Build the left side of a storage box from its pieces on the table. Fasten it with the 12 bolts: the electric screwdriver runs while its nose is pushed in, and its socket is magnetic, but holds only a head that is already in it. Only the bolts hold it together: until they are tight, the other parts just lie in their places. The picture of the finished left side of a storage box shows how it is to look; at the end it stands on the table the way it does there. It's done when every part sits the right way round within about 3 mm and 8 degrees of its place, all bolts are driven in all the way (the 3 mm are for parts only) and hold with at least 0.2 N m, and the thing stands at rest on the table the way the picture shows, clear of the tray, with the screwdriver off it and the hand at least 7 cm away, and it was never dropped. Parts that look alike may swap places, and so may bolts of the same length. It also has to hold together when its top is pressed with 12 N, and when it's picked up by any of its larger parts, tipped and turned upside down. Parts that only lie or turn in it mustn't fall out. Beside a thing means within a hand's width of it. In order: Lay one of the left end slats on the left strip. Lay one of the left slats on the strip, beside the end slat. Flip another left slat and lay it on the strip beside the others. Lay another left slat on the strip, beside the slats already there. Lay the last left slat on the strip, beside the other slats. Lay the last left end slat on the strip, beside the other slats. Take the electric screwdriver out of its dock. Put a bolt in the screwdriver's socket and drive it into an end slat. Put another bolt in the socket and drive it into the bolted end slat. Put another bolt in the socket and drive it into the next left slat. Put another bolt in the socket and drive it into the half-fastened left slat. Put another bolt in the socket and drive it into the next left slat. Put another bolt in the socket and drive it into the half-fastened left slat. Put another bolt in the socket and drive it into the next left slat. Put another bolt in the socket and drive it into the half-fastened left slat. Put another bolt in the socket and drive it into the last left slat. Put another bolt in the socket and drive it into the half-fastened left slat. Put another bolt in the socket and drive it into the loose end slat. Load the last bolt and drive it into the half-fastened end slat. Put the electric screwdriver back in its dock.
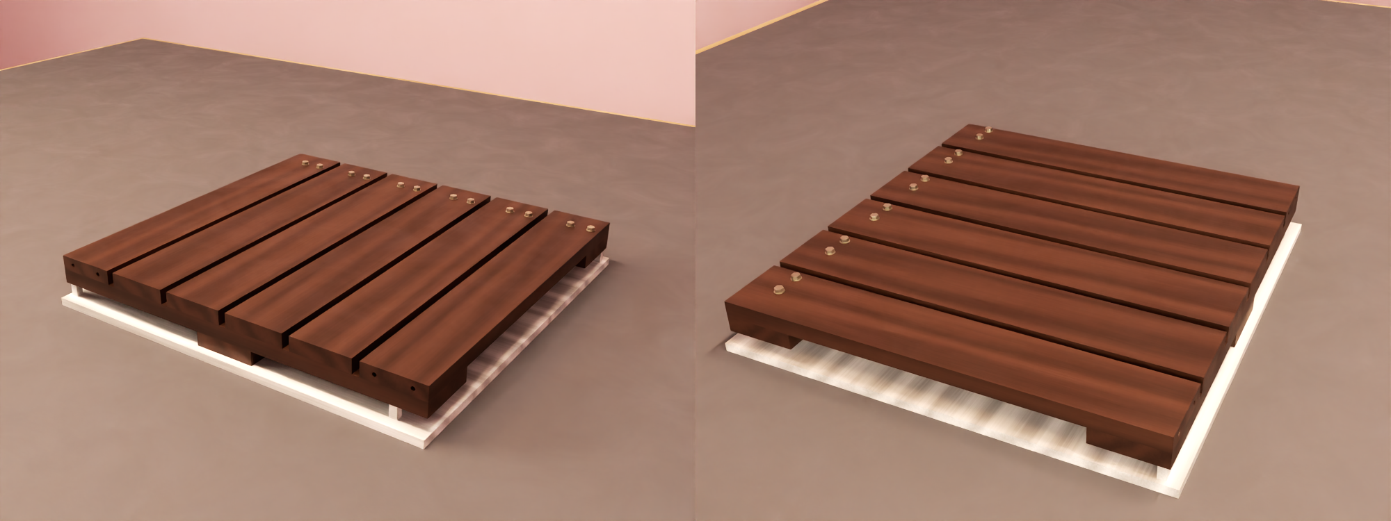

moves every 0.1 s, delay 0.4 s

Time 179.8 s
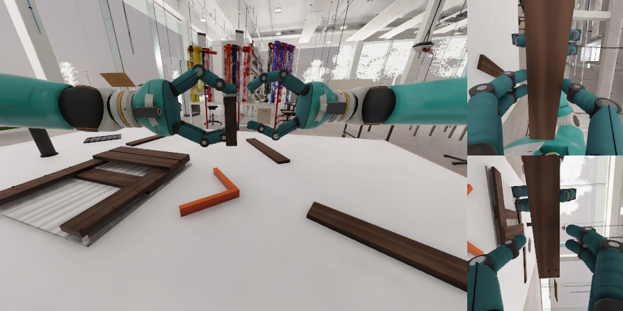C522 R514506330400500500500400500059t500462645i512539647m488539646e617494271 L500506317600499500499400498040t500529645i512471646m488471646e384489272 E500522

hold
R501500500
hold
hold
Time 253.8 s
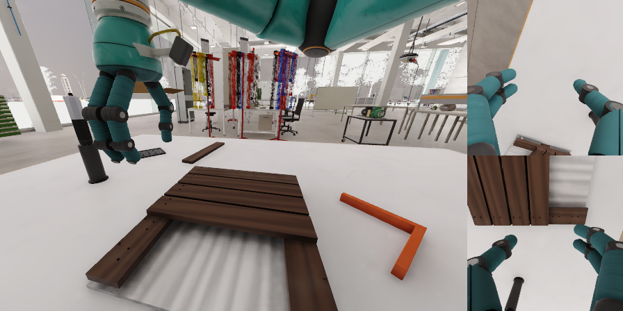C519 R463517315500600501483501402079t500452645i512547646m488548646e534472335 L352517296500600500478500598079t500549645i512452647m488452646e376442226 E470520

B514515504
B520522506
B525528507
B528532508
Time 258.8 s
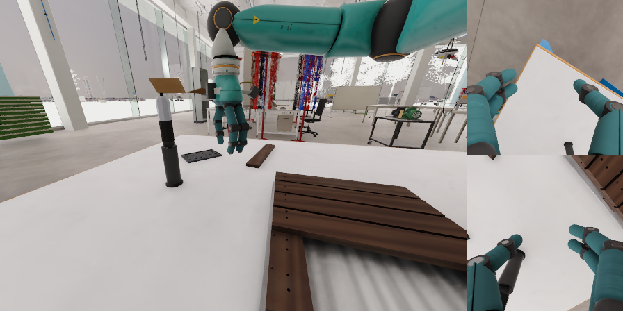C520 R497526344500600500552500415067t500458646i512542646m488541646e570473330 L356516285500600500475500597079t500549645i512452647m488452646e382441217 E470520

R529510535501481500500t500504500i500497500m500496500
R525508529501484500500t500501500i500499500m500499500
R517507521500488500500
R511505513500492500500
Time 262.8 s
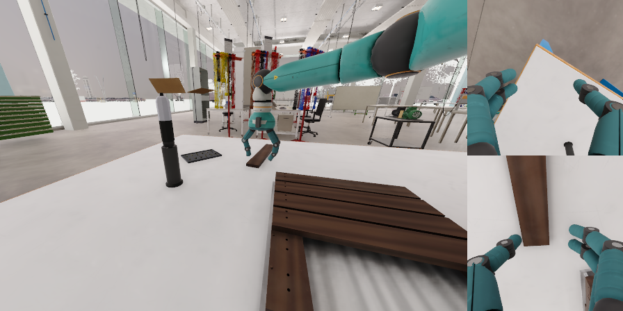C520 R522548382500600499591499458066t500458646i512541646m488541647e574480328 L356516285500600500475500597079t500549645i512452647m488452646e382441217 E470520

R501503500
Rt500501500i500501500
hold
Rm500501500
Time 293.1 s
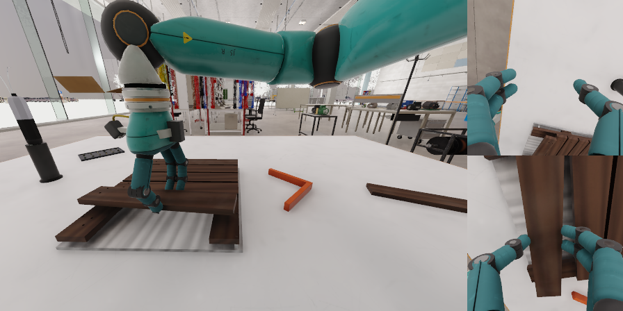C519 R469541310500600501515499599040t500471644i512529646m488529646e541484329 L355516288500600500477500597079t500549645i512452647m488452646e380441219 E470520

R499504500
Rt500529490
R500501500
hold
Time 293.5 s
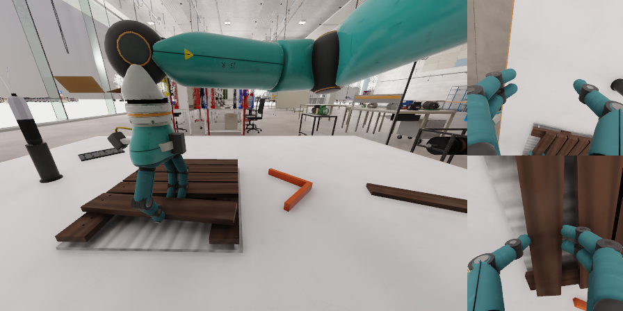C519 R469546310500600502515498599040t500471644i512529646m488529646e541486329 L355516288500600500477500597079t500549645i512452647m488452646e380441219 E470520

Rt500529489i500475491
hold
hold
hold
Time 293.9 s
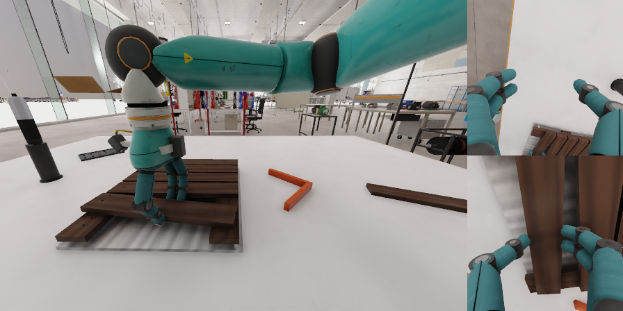C519 R468547310500600502515498599040t500471645i512529646m488529646e541487328 L355516288500600500476500597079t500549645i512452647m488452646e380441219 E470520

hold
hold
R500501500
hold
Ri500475492
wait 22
R500498500
R500495500
R501491500
R501490500
R501494500
R501499499
R501504499
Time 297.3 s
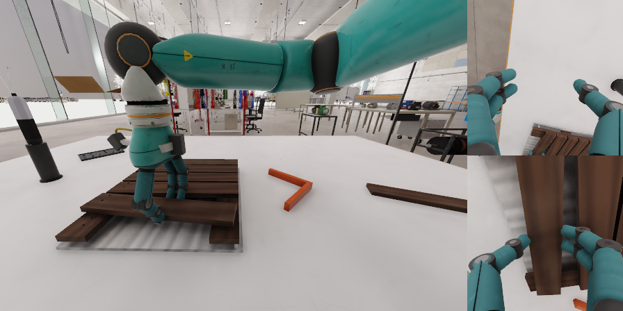C519 R469545310500600502515498599040t500471645i512529646m488529646e541486329 L355516288500600500477500597079t500549645i512452647m488452646e380441219 E470520

R501508500
R500508500
R500506499
R500504499
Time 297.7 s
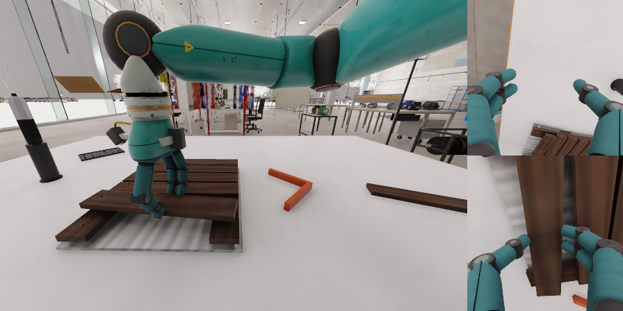C519 R469543310500600502515498599040t500471645i512529646m488529646e541485329 L355516288500600500477500597079t500549645i512452647m488452646e380441219 E470520

hold
hold
R501502500
hold
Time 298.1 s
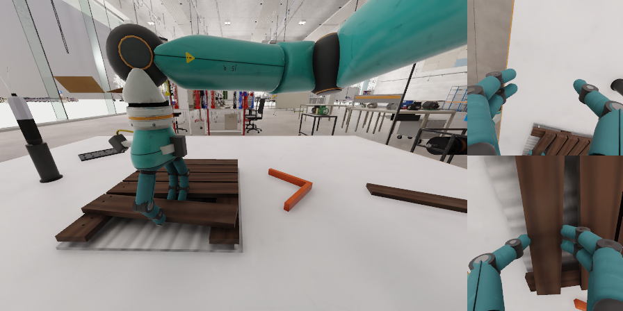C519 R469546310500600502515498599040t500471645i512529646m488529646e541487329 L355516288500600500476500597079t500549645i512452647m488452646e380441219 E470520

R500502501
R499501500
hold
R500502499
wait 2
R501502500t500528489i500476492m500477493
Rt500526491i500477493m500478494
R500502500t500520494i500483495m500484496
Rt500507499i500494499m500494499
Rt500499500i500501500m500501500
R500502500t500499500i500501500m500501500
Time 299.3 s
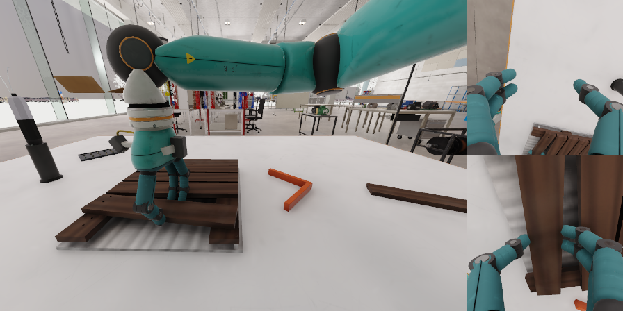C519 R469547310500600502515498599041t500471645i512529646m488529646e541487329 L355516288500600500477500597079t500549645i512452647m488452646e380441219 E470520

hold
Rt500499500i500501500m500501500
Ri500502500m500502500
Rt500499500
Ri500501500
hold
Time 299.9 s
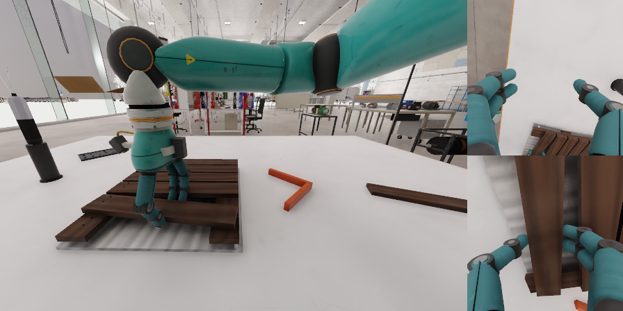C519 R469547310500600502515498599046t500468645i512531646m488531646e541487329 L355516288500600500477500597079t500549645i512452647m488452646e380441219 E470520

Rt500499500
Rt500498500
Ri500501501
Rm500501501
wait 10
R500499500503500500500
R500499499506500499500
R500498497509500498500
R500498497512500498500t500499501i500501500
R499497498513500498500
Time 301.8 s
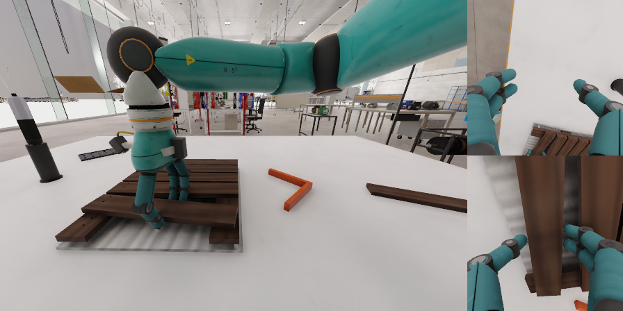C519 R469547310500600502515498599050t500466645i512533647m488534647e541487328 L355516288500600500477500597079t500549645i512452647m488452646e380441219 E470520

R500497499512500498500
R500498501509499499500
R501499503506498499500
R502499505503497499500
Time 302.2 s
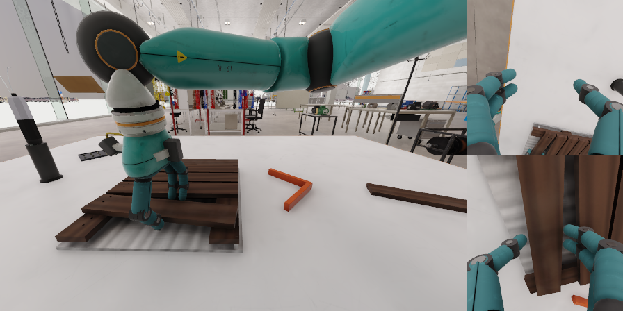C519 R469546310503598517514483597051t500465645i512534647m488534647e538486328 L355516288500600500477500597079t500549645i512452647m488452646e380441219 E470520

R502500506501496500500
R501500506500496500500
R501500506499497500500
R501499506500497500500
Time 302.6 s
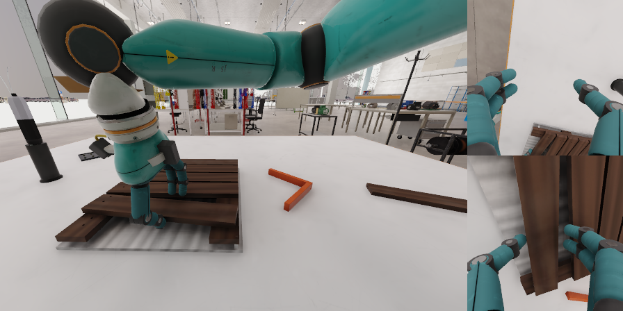C519 R469545310504596529512471595052t500465646i512534647m488534647e534484328 L355516288500600500477500597079t500549645i512452647m488452646e380441219 E470520

R501500505500497500500
R501500504500497500500
R501500504500498500500
R500500504500498500500
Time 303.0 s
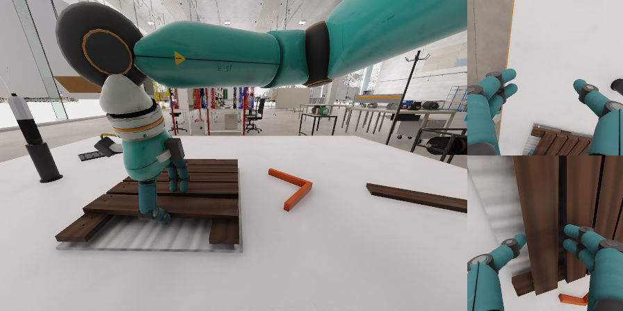C519 R470545313502596529507471595052t500465646i512534647m488534647e536483328 L355516288500600500477500597079t500549645i512452647m488452646e380441219 E470520

R500499503
R500498501
R500495499
R500490498
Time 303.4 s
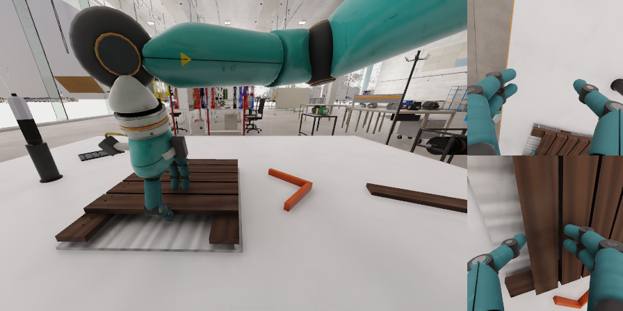C519 R470545315501596529503471596052t500465646i512534647m488534647e537482329 L355516288500600500477500597079t500549645i512452647m488452646e380441219 E470520

R501486498
R500488499
R500492499
hold
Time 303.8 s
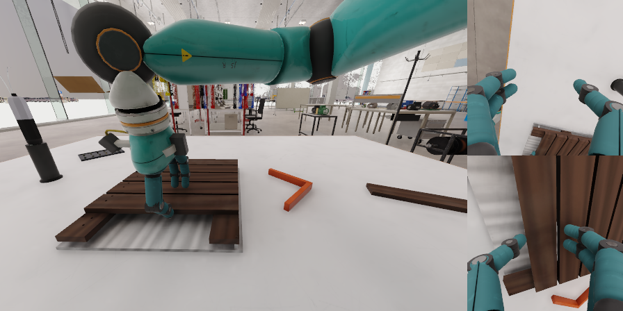C519 R470543315501596529503471596052t500465646i512534647m488534647e538482329 L355516288500600500476500597079t500549645i512452647m488452646e380441219 E470520

hold
hold
hold
hold
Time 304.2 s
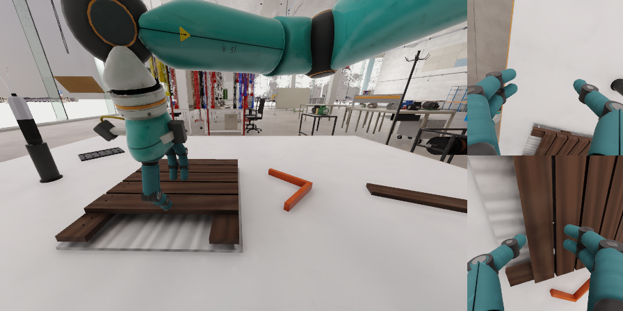C519 R470539315501596529503471596052t500465646i512534647m488534647e538479329 L355516288500600500476500597079t500549645i512452647m488452646e380441219 E470520

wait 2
R499499500m500501500
R498495500
R496490500498500500500t500497500i500503500m500503500
R490483501496500500500m500503500
R483476502493499500500t500496500i500504500m500504500
R475470502489499500500t500494500i500507500m500507500
R470467503487500500500t500496500i500504500m500505500
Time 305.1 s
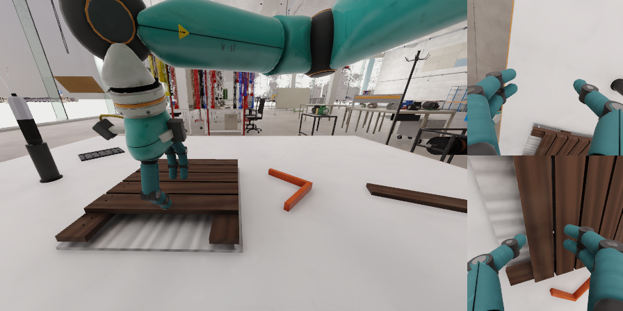C519 R470538315501596529503471596052t500465646i512534647m488534647e537479329 L355516288500600500477500597079t500549645i512452647m488452646e380441219 E470520

R469469503487500501500t500492500i500508500m500508500
R472473503489500501500t500496500i500504500m500504500
R480481502492500500500t500494500i500506500m500506500
R488489501495500500500i500504500
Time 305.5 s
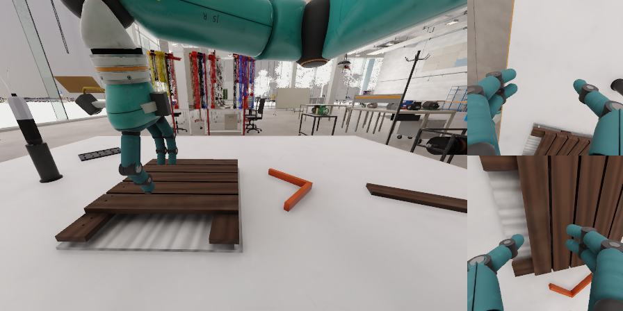C519 R463528315501598519502481598061t500460646i512538647m488538647e533474329 L355516288500600500477500597079t500549645i512452647m488452646e380441219 E470520

hold
R499499500
hold
hold
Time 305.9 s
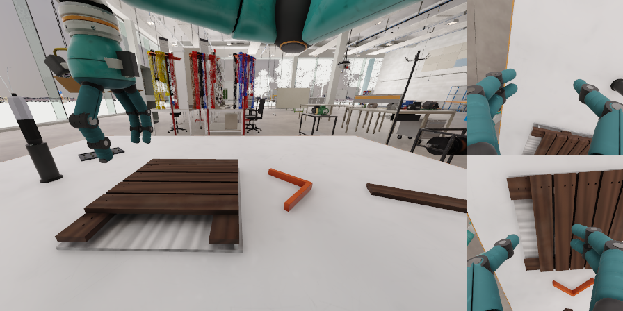C519 R452517316501600502502498600074t500454646i512545647m488545647e524469326 L355516288500600500477500597079t500549645i512452647m488452646e380441219 E470520

hold
hold
hold
hold
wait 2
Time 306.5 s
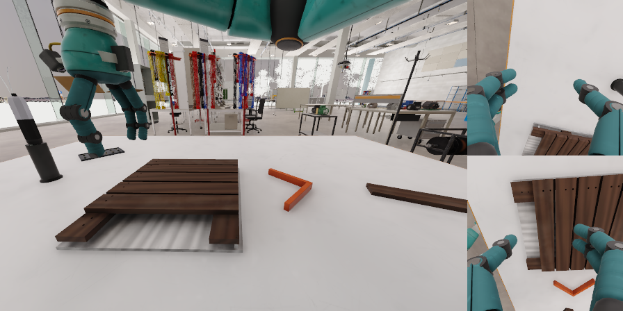C519 R450516316500600501502499600079t500451646i512548647m488548647e523469326 L355516288500600500477500597079t500549645i512452647m488452646e380441219 E470520

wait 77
B498499497
B490497487
B476493472
B462490456
B451487443
B444486434
B442485432
B444486433
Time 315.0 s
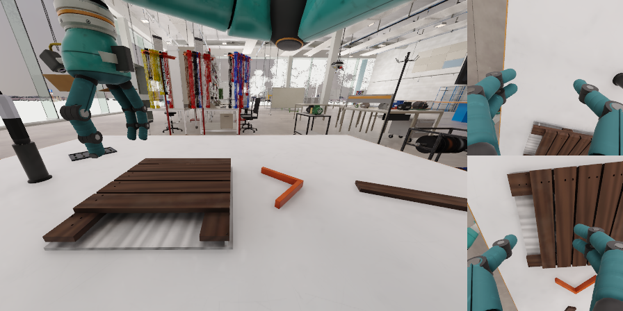C520 R454515314501600500504500600079t500451646i512548647m488548647e528468322 L359515288501600500479500598079t500549645i512452647m488452646e383439219 E470520

B449487439
B458489450
B470492465
B484496481
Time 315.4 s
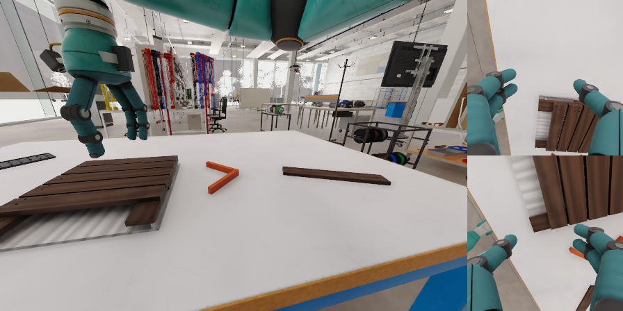C521 R456514312500600500502500600079t500451646i512548647m488548647e529467322 L361514284500600500477500597079t500549645i512452647m488452646e386439215 E470520

hold
R497502502
hold
hold
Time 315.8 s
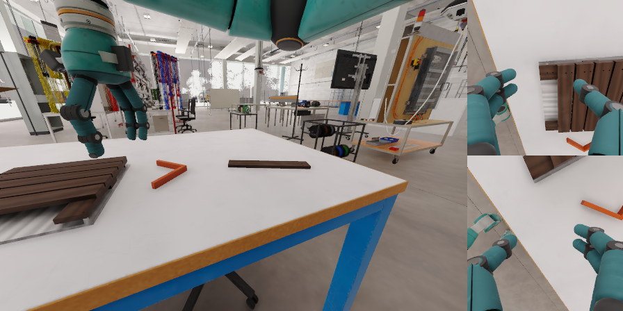C520 R449516317500600501503499600079t500451646i512548647m488548647e521469327 L353515290500600500478500597079t500549645i512452647m488452646e377441222 E470520

hold
hold
hold
hold
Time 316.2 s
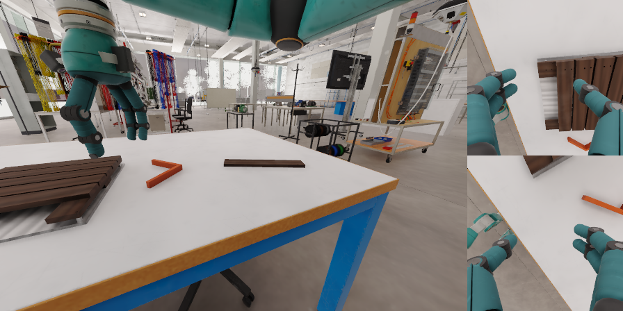C520 R449514313501600500503500600079t500451646i512548647m488548647e523467323 L354514286500600500477500597079t500549645i512452647m488452646e379439217 E470520

hold
hold
hold
hold
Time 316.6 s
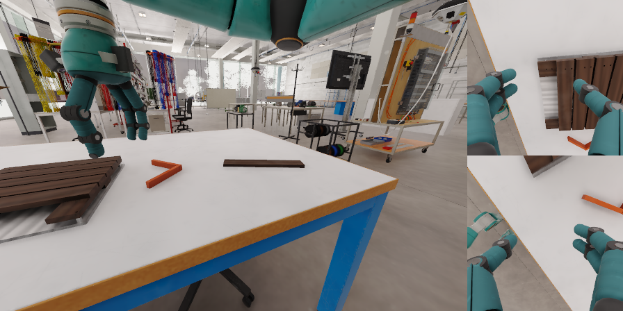C520 R449514313500600501503499600079t500451646i512548647m488548647e522467323 L354514286500600500477500597079t500549645i512452647m488452646e379439217 E470520

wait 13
R502500503
R506501508t500501500i500499500
R512503515m500499500
R519505523m500500499
R525505531t500502500i500499500m500499500
R529505537t500506500i500496500m500496500
R531506539t500510499i500492500m500493500
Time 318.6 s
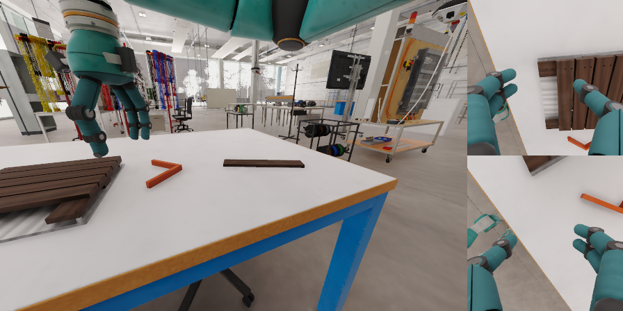C521 R453517316500600501503499600079t500451646i512547647m488548647e526470325 L356516287500600500477500597079t500549645i512452647m488452646e381441219 E470520

R531506539t500513499i500490500m500490500
R532505538t500497500i500501500m500501500
R533505538t500497500i500500499m500499500
R532506538t500493500i500504500m500504500
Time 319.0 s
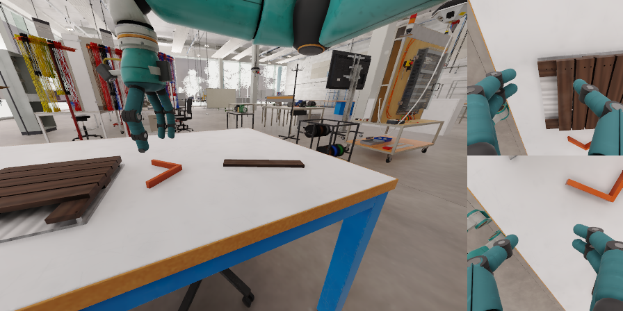C520 R461517328500600500503500600075t500454646i512546647m488546647e535468327 L354514286500600500477500597079t500549645i512452647m488452646e379439217 E470520

R531506539500501500500t500499500i500501500m500501500
R530506539t500498500i500502500
R531505539t500501500i500499500
R531505539t500501500i500499500
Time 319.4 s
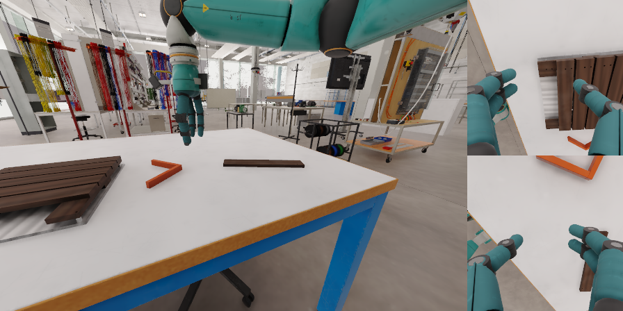C520 R475519344500600500502500600066t500459646i512541647m488542647e547469329 L354514286500600500477500597079t500549645i512452647m488452646e379439217 E470520

R531505539m500499500
R529505537
R525505533
R519504525
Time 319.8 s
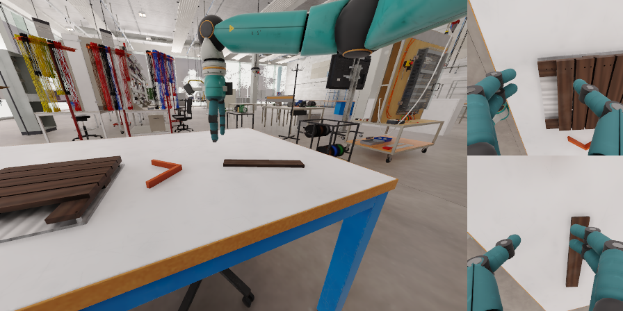C520 R488522361500600500503500600069t500457646i512542647m488542647e555469329 L354514286500600500477500597079t500549645i512452647m488452646e379439217 E470520

R513503516
R507501508
R503500503
hold
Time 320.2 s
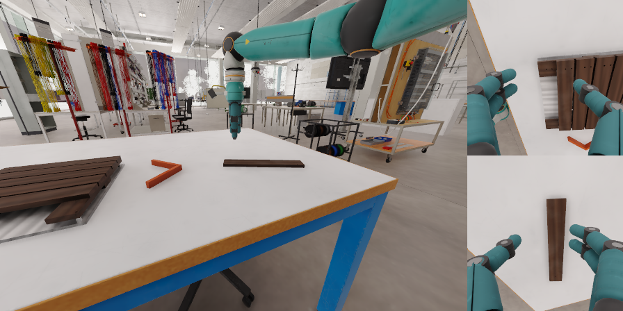C520 R501524377500600499503501600067t500458646i512542647m488542647e558469329 L354514286500600500477500597079t500549645i512452647m488452646e379439217 E470520

hold
hold
hold
hold
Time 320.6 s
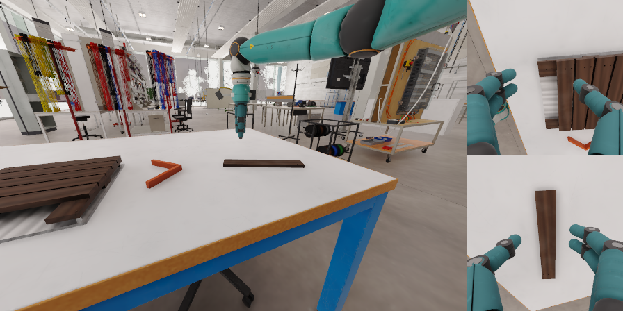C520 R505524382500600500503500600067t500458646i512542647m488542647e557469329 L354514286500600500477500597079t500549645i512452647m488452646e379439217 E470520

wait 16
R501501500t500501500i500499500m500499500
R503504500
R507508500
R513516500
R519523500t500501500i500499500
R524528500m500499500
R525531500501501500500
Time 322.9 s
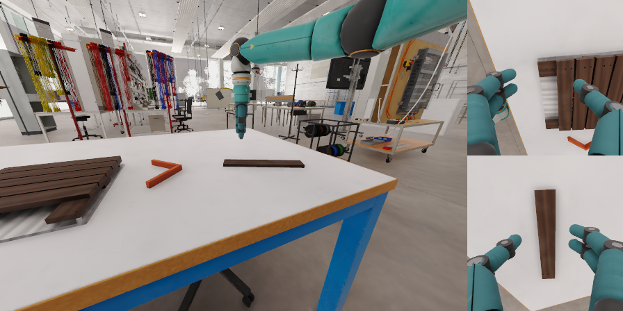C520 R505525382500600500503500600066t500458646i512541647m488541647e558469329 L354514286500600500477500597079t500549645i512452647m488452646e379439217 E470520

R523531500
R518530500
R511526500
R505521501
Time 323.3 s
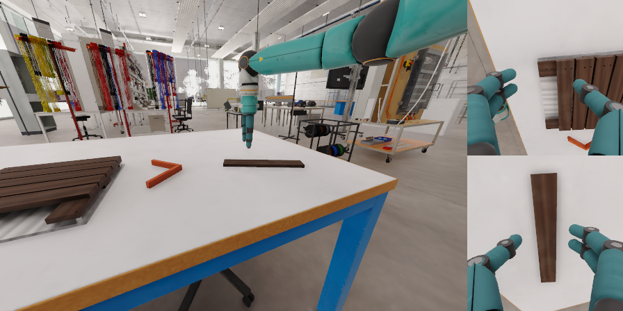C520 R513534381500600500503500600065t500459646i512541647m488541647e565473328 L354514286500600500477500597079t500549645i512452647m488452646e379439217 E470520

R502516500
R500511500
R500507500
R500504500
